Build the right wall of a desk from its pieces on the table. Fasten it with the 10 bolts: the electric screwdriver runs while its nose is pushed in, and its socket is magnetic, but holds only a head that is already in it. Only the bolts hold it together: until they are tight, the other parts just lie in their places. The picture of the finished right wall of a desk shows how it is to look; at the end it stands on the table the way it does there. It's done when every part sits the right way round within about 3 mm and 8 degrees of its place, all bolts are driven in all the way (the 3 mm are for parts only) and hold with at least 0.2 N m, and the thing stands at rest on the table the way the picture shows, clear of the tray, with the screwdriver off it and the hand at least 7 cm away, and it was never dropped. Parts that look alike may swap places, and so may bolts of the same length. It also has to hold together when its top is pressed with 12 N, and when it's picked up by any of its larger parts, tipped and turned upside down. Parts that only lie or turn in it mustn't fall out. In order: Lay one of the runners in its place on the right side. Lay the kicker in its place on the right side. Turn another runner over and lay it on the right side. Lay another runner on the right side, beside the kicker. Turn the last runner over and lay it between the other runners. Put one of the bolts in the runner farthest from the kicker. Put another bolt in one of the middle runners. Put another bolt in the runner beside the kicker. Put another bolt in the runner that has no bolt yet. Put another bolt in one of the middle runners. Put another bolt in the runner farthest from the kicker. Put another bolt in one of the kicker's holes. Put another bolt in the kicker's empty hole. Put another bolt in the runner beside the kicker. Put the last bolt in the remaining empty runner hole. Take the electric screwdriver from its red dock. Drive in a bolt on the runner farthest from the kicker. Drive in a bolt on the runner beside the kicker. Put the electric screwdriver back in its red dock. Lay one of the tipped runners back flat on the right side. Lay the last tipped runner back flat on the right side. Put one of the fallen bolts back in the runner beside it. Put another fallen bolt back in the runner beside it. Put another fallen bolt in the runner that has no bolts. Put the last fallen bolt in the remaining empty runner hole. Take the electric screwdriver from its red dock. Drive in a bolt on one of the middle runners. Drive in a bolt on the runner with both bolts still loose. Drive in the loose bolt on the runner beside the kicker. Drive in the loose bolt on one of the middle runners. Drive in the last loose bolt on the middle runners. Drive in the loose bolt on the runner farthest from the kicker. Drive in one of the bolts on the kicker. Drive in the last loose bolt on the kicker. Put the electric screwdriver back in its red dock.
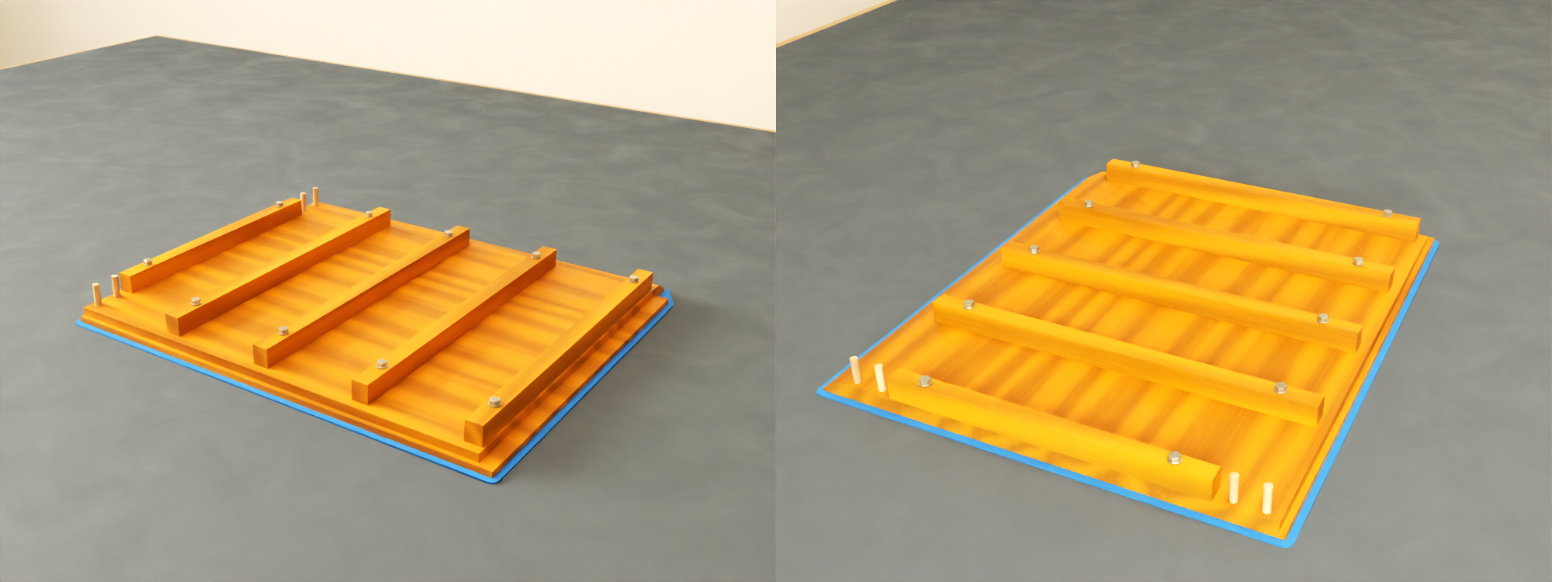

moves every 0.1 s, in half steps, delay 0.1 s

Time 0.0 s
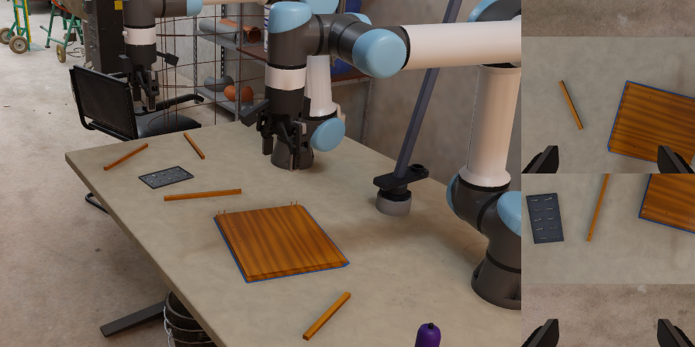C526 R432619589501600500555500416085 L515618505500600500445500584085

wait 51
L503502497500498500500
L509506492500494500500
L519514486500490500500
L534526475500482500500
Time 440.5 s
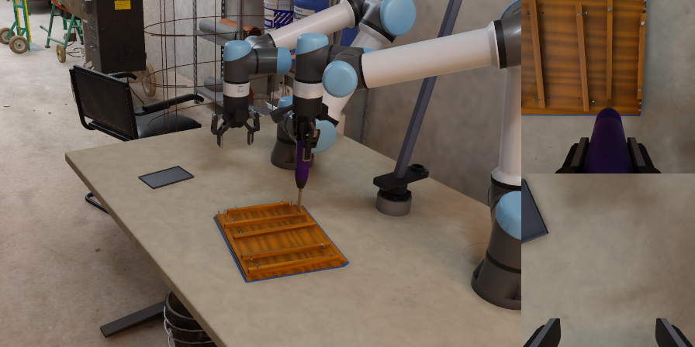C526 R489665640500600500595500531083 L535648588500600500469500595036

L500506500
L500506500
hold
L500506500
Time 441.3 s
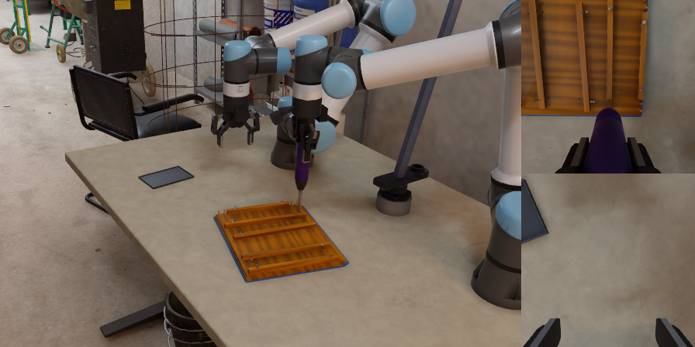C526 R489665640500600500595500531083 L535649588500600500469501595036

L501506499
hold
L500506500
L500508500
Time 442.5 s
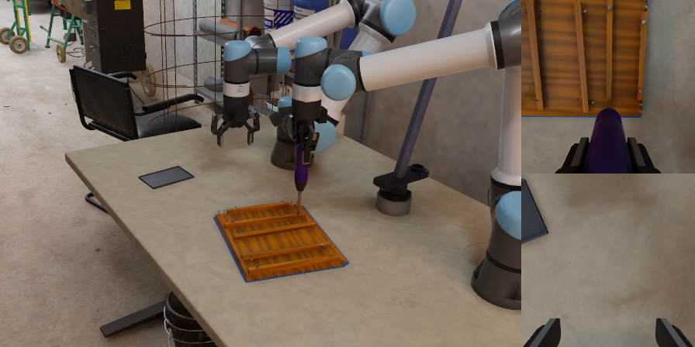C526 R489665640500600500595500531083 L535650588501600500469500595036

hold
L500508500
hold
hold
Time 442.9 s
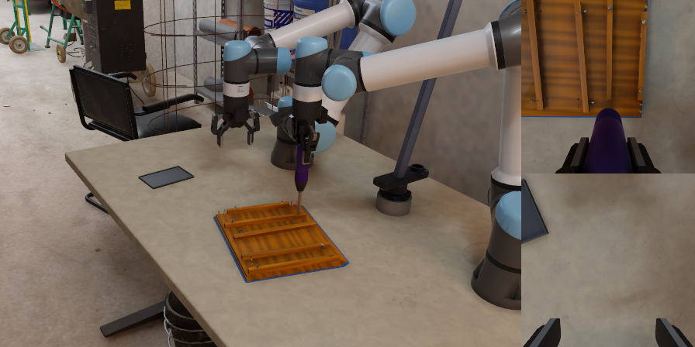C526 R489665640500600500595500531083 L535650588500600500469500595036

L501508499
hold
hold
L500508500
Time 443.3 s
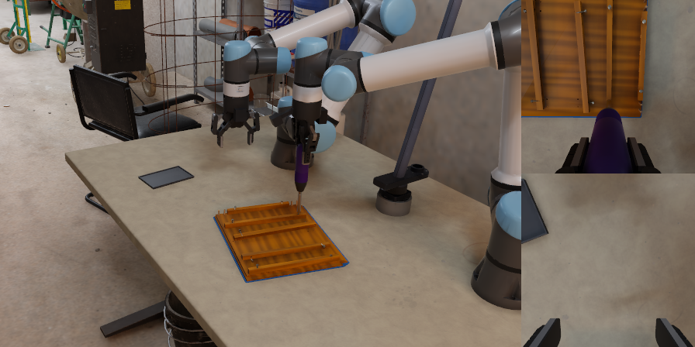C526 R489665640500600500595500531083 L535650588500600500469500595036

hold
hold
L503508500
hold
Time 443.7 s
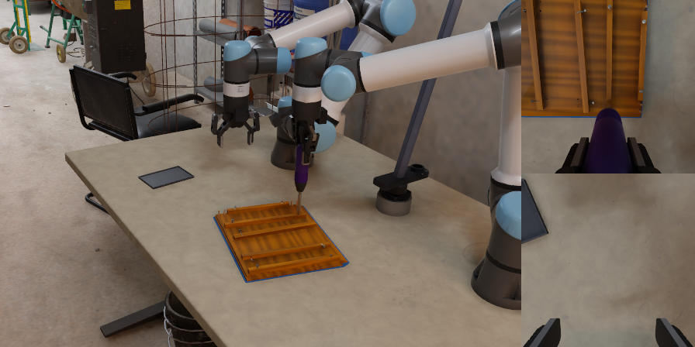C526 R489665640500600500595500531083 L535650588500600500469500595036

hold
L500508500
hold
hold
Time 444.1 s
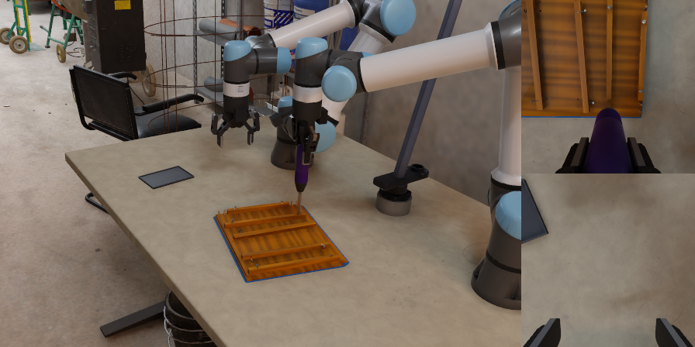C526 R489665640500600500595500531083 L535650588500600500469500595036

L501510499
hold
L500508500
hold
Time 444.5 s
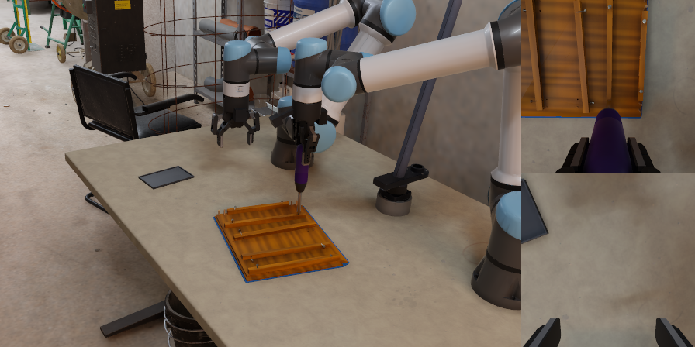C526 R489665640500600500595500531083 L535651588500600500469500595036

hold
hold
hold
L501508499
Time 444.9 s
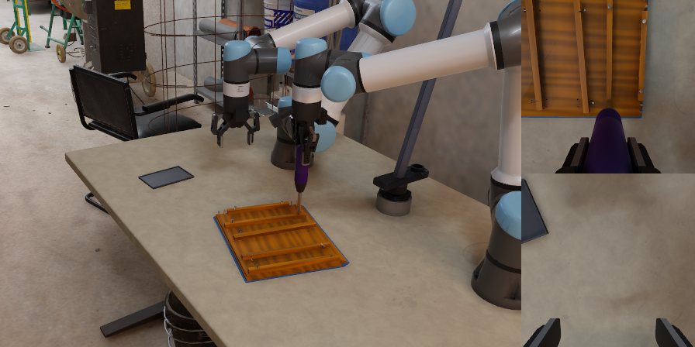C526 R489665640500600500595500531083 L535651588500600500469500595036

hold
hold
L501508501
hold
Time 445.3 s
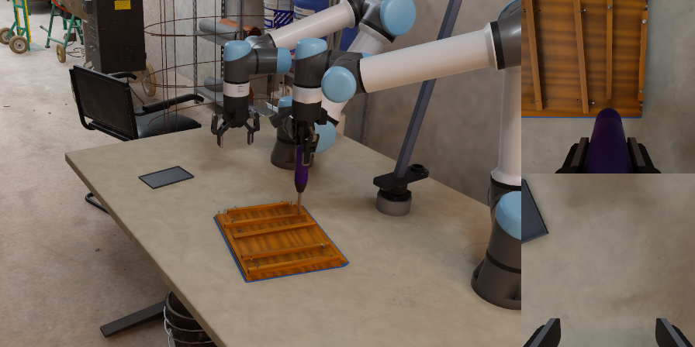C526 R489665640500600500595500531083 L535651588500600500469500595036

hold
L501508499
hold
hold
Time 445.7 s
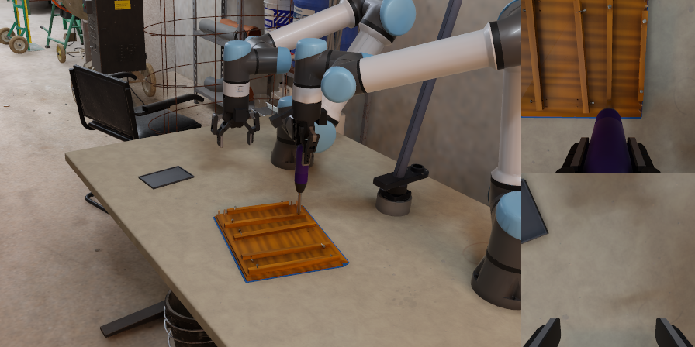C526 R489665640500600500595500531083 L535651588500600500469500595036

L500508500
hold
hold
hold
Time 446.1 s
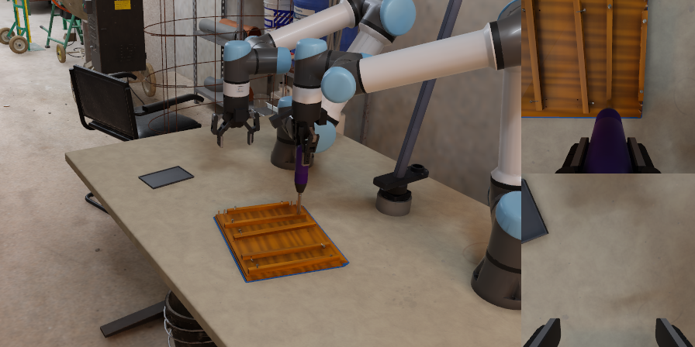C526 R489665640500600500595500531083 L535651588500600500469500595036

L501508499
hold
hold
hold
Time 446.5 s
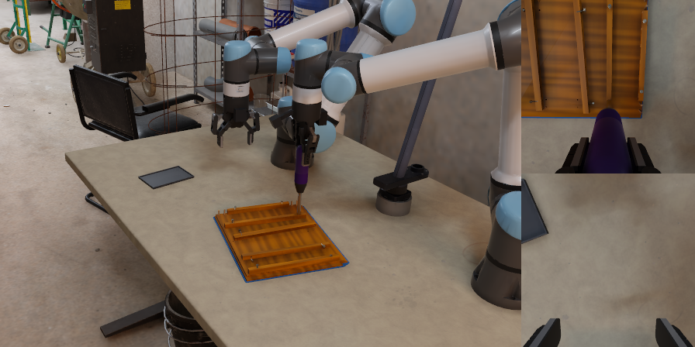C526 R489665640500600500595500531083 L535651588500600500469500595036

hold
L501508501
hold
hold
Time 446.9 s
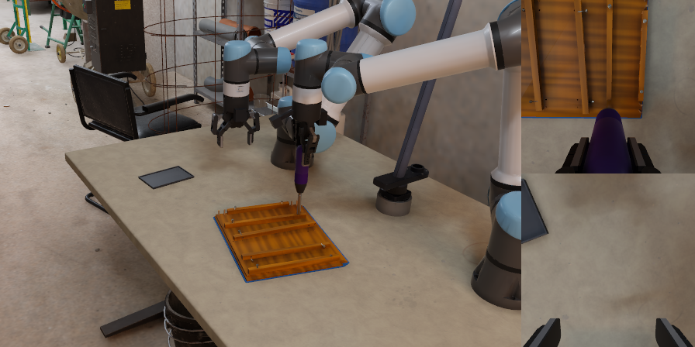C526 R489665640500600500595500531083 L535651588500600500469500595036

L501508499
hold
hold
L500508500
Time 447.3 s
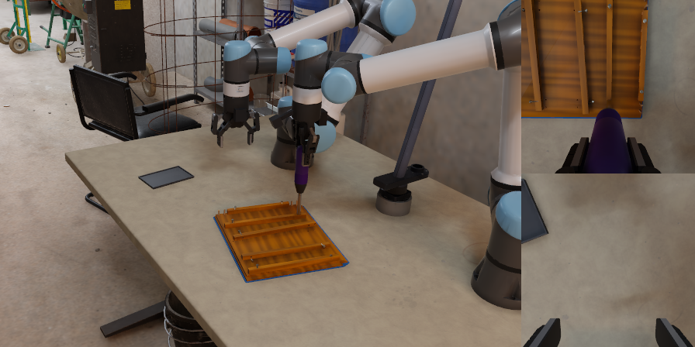C526 R489665640500600500595500531083 L535651588500600500469500595036

hold
hold
hold
hold
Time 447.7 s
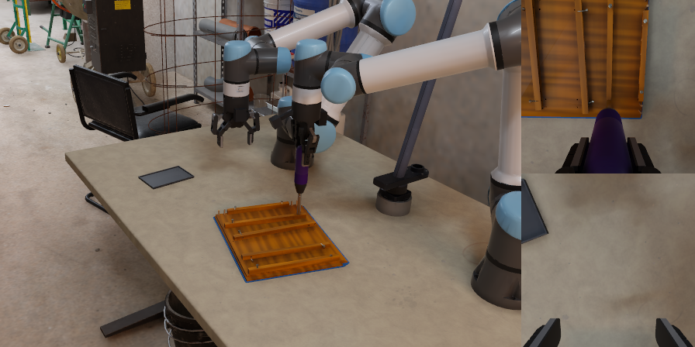C526 R489665640500600500595500531083 L535651588500600500468500595036

hold
hold
hold
hold
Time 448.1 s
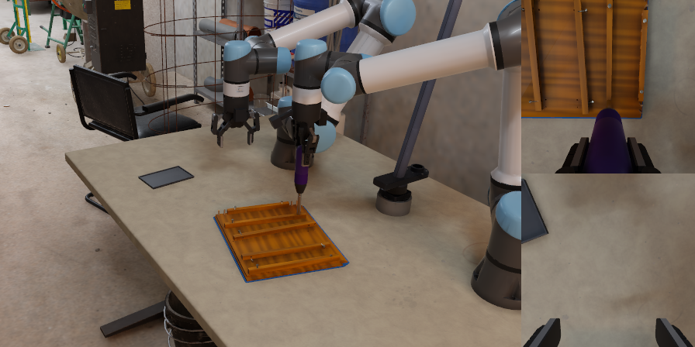C526 R489665640500600500595500531083 L535651588500600500469500595036

hold
hold
hold
hold
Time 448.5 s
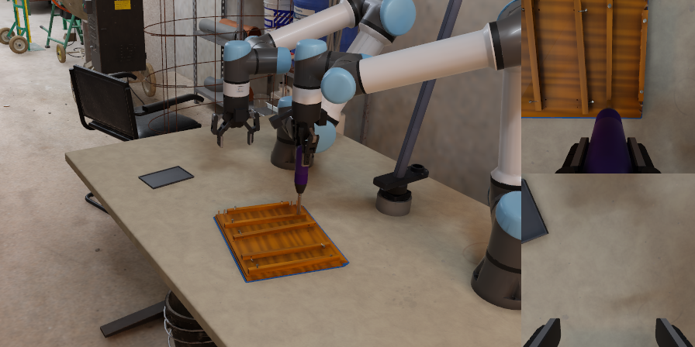C526 R489665640500600500595500531083 L535651588500600500469500595036

hold
hold
hold
L501506499
L501502499
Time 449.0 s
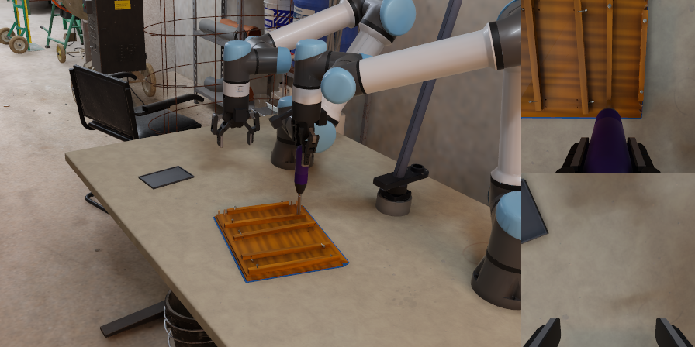C526 R489665640500600500595500531083 L535651588500600500469500595036

L501494499
L500486500
L499478501
L496464504
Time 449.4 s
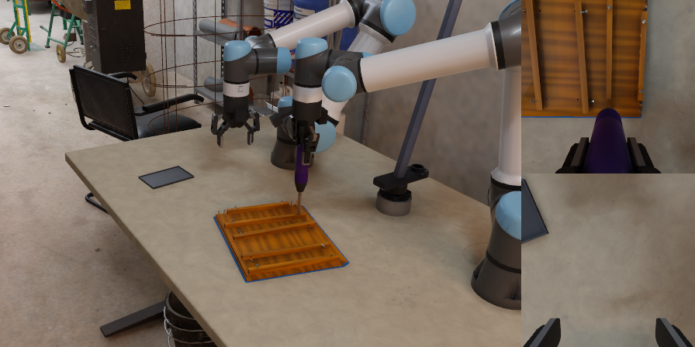C526 R489665640500600500595500531083 L535650588500600500469500595036

L489464512
L480472523
L468484536
L462490544
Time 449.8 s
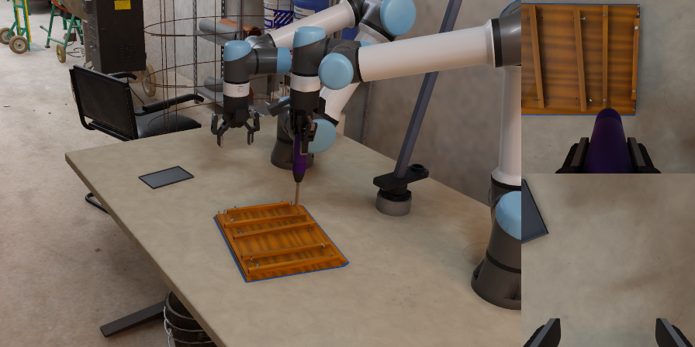C526 R489665640500600500595500531083 L532644590500600500469500595036

L459496544
L462498539
L476500530
L486500520
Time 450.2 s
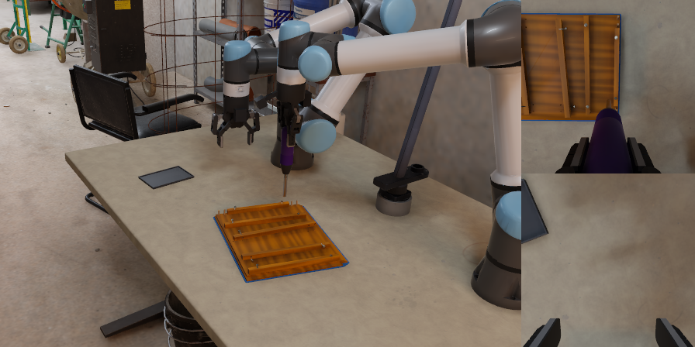C526 R489665640500600500595500531083 L524643599501600500469500595036

L494498508
hold
hold
L500498500
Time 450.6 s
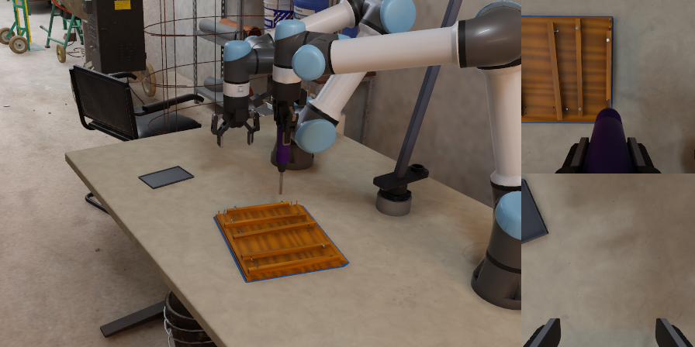C526 R489665640500600500595500531083 L522643602500600500469500595036

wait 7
L500500500
L501504501
L505510503
L510516502
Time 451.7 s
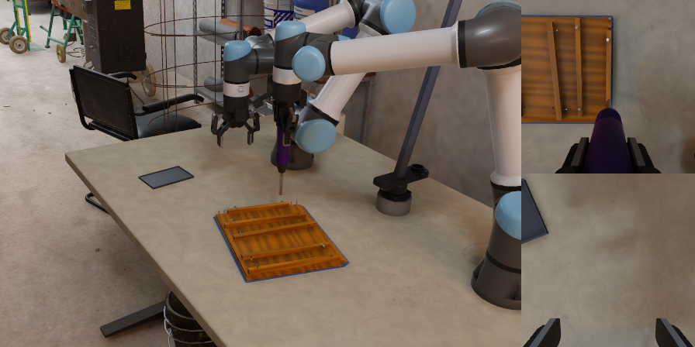C526 R489665640500600500595500531083 L523644602500600500469500595036

L508516501
L504512499
L501508501
hold
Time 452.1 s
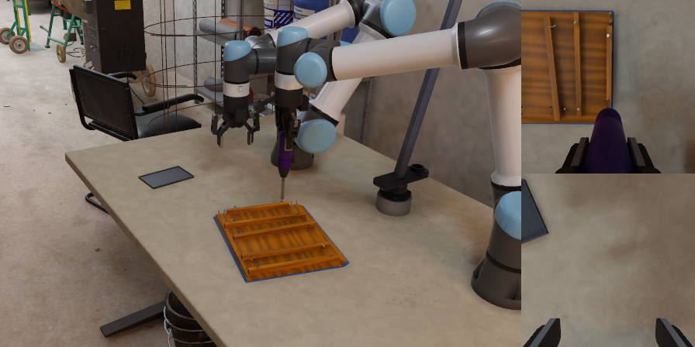C526 R489665640500600500595500531083 L524647603500600500469500595036

L500500500
hold
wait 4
L500500500
L500502500
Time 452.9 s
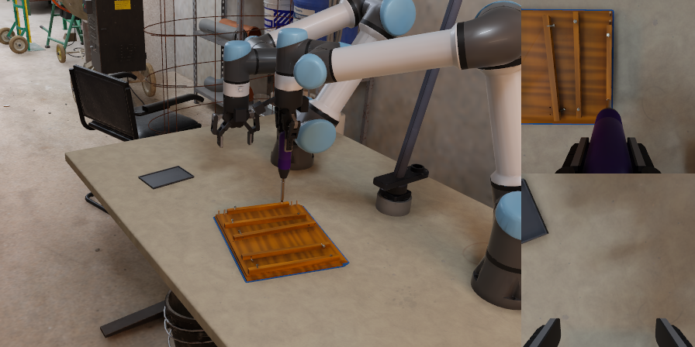C526 R489665640500600500595500531083 L524648603500600500469500595036

L500506500
L500506500
L500506500
L500508500
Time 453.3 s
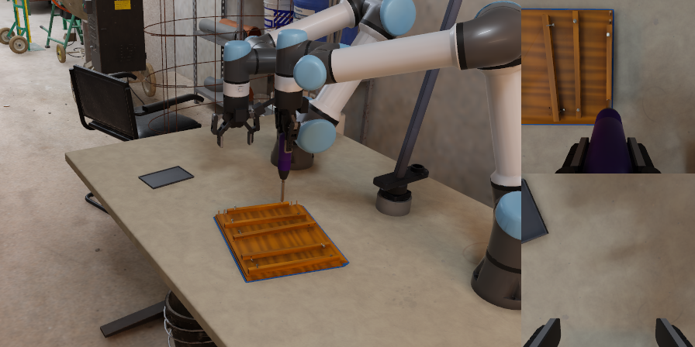C526 R489665640500600500595500531083 L524649603500600500469500595036

hold
hold
L501506501
L501506501
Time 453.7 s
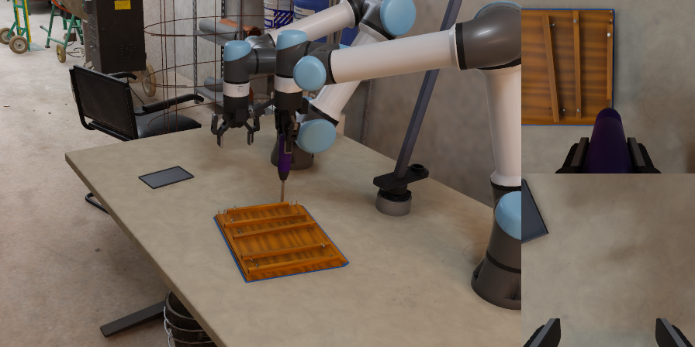C526 R489665640500600500595500531083 L524649602500600500469500595036

L501506501
L501508501
hold
hold
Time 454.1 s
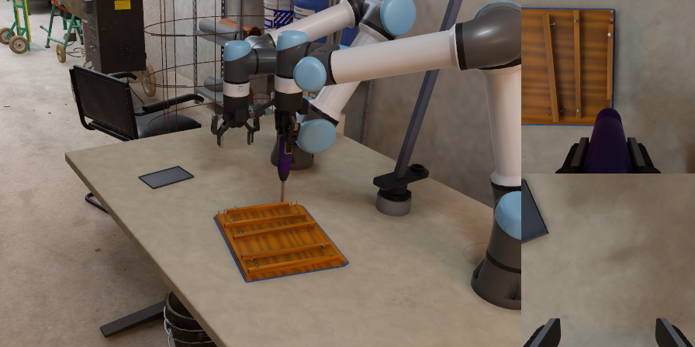C526 R489665640500600500595500531083 L524650602500600500468500595036

hold
L500508500
hold
hold
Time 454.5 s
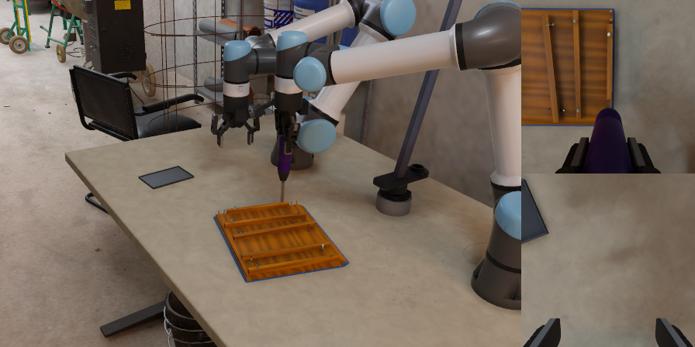C526 R489665640500600500595500531083 L524650602500600500469500595036

hold
L501508501
hold
hold
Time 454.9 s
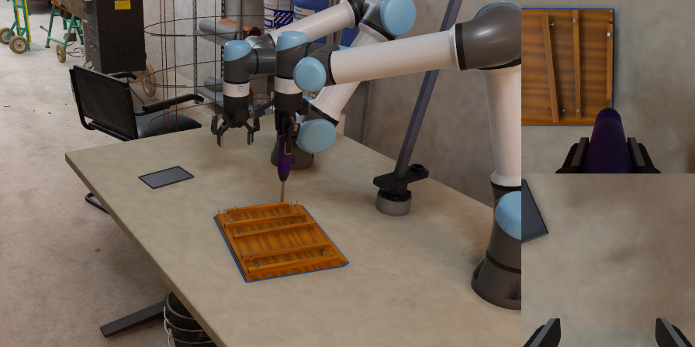C526 R489665640500600500595500531083 L524650602500600500469500595036

hold
hold
hold
hold
hold
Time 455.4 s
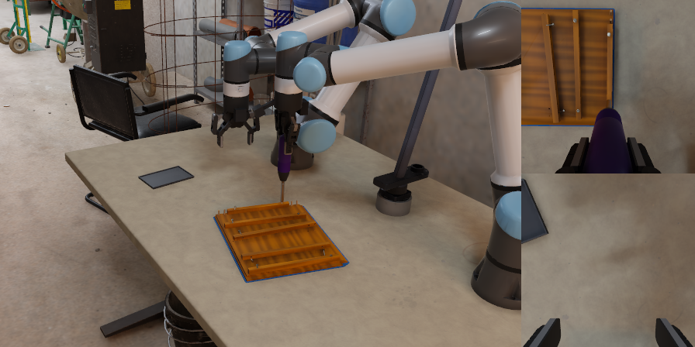C526 R489665640500600500595500531083 L524650602500600500469500595036

hold
hold
hold
hold
L501508501
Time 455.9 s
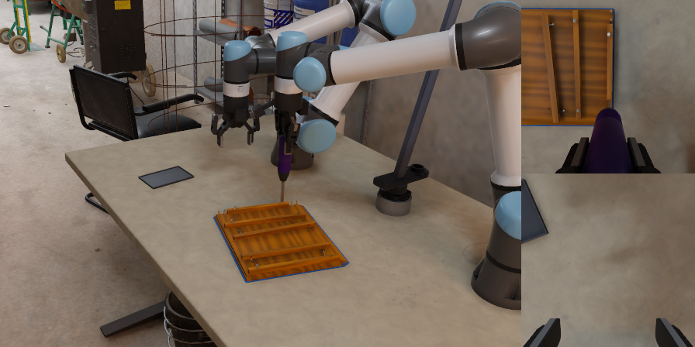C526 R489665640500600500595500531083 L524650602500600500469500595036

hold
hold
hold
hold
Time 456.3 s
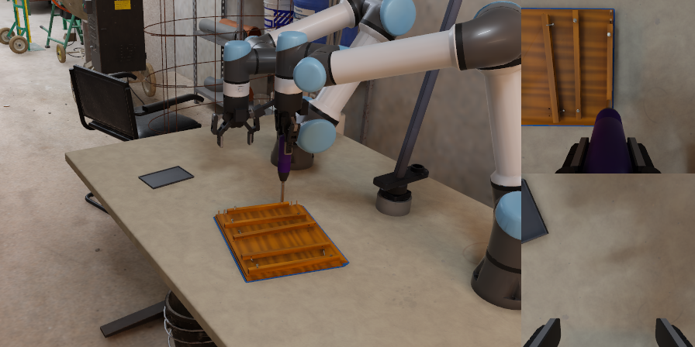C526 R489665640500600500595500531083 L524650602500600500469500595036

hold
hold
hold
hold
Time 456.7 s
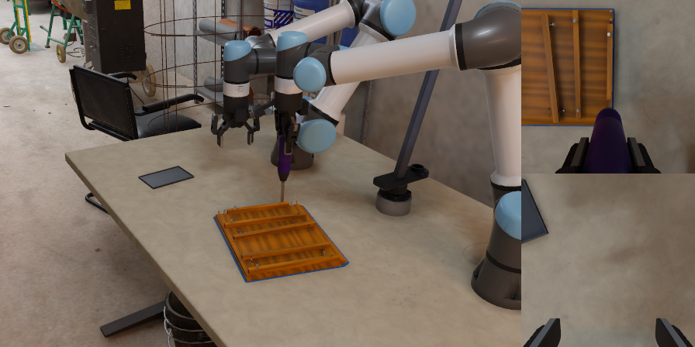C526 R489665640500600500595500531083 L524650602500600500469500595036

hold
hold
hold
hold
hold
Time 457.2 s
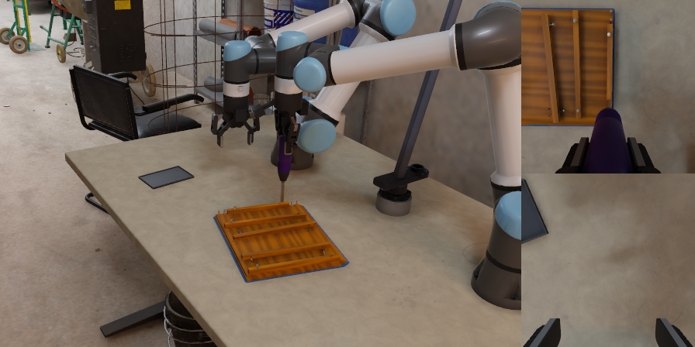C526 R489665640500600500595500531083 L524650602500600500469500595036

hold
hold
hold
hold
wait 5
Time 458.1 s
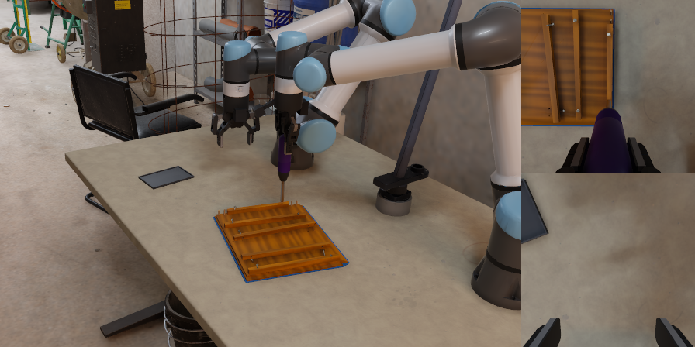C526 R489665640500600500595500531083 L524650602500600500469500595036

hold
hold
hold
hold
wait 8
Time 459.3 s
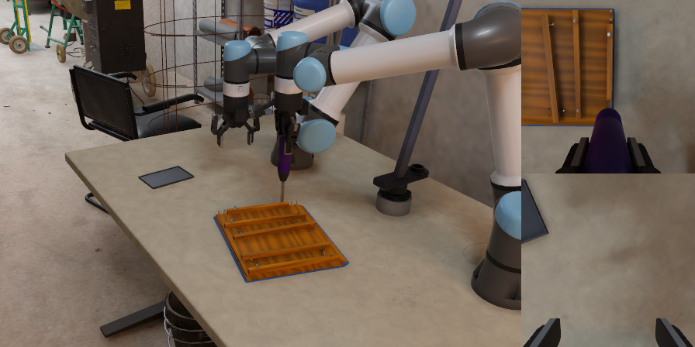C526 R489665640500600500595500531083 L524650602500600500469500595036

hold
hold
hold
hold
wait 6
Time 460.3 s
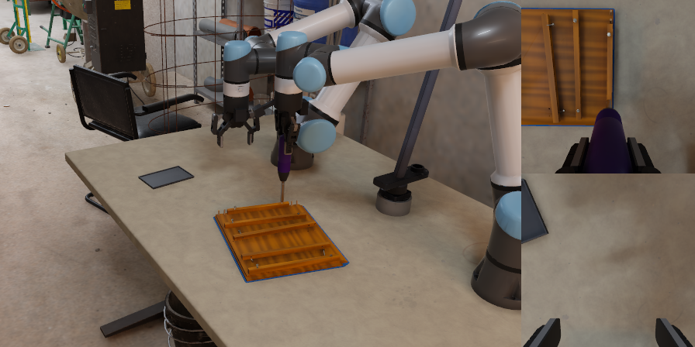C526 R489665640500600500595500531083 L524650602500600500469500595036

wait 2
L501506501
L500500500
L500490500
L500482500
L501472501
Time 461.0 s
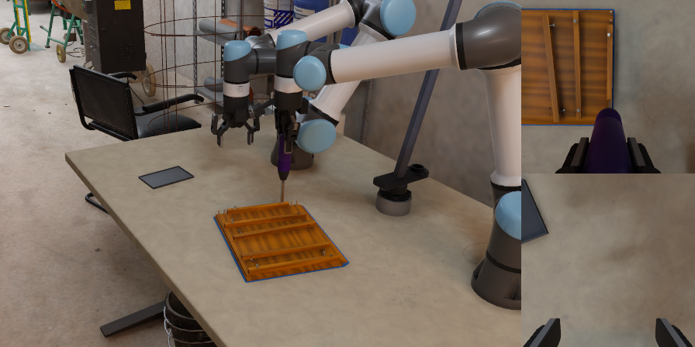C526 R489665640500600500595500531083 L524649602500600500469500595036

L501462501
L501468501
L499478501
hold
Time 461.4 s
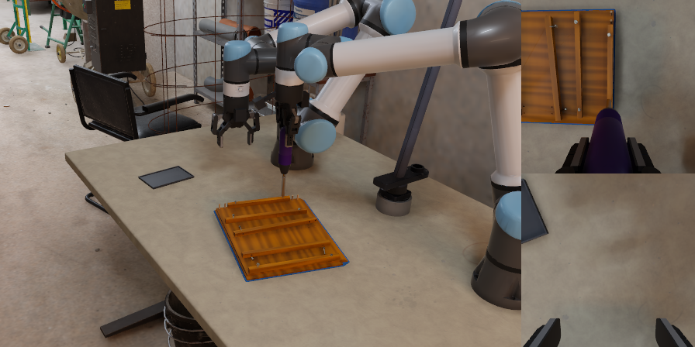C526 R489665640500600500595500531083 L524644603500600500469500595036

L500494500
hold
hold
hold
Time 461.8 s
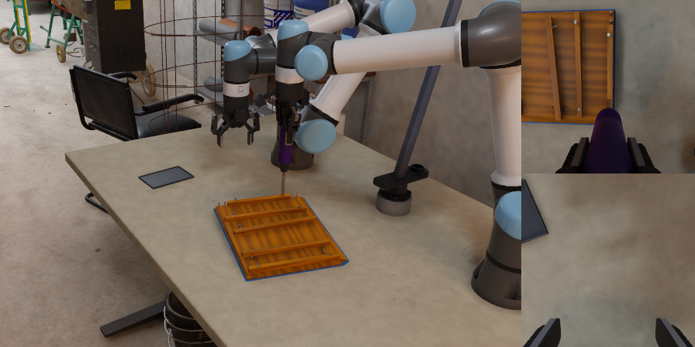C526 R489665640500600500595500531083 L524643603500600500469500595036

hold
hold
hold
hold
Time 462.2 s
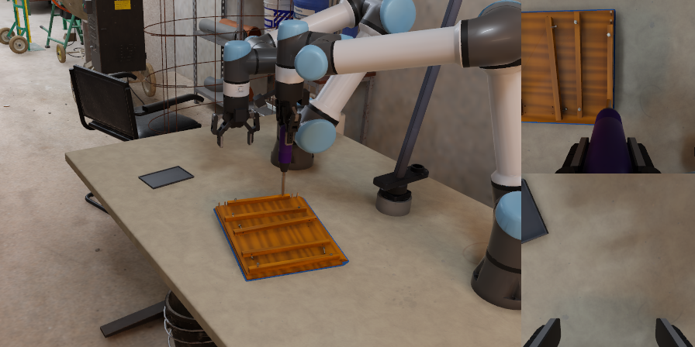C526 R489665640500600500595500531083 L524643603500600500469500595036

hold
hold
hold
hold
hold
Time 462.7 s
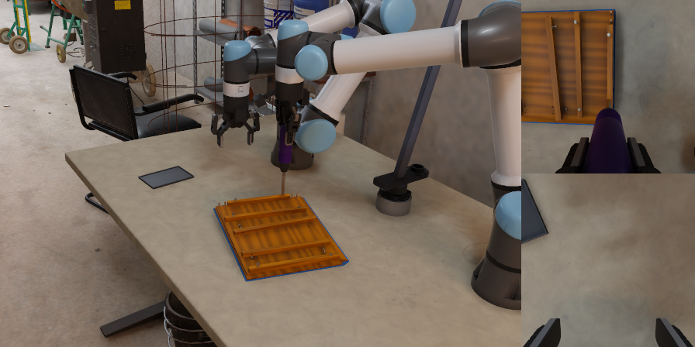C526 R489665640500600500595500531083 L524643603500600500469500595036

hold
hold
hold
hold
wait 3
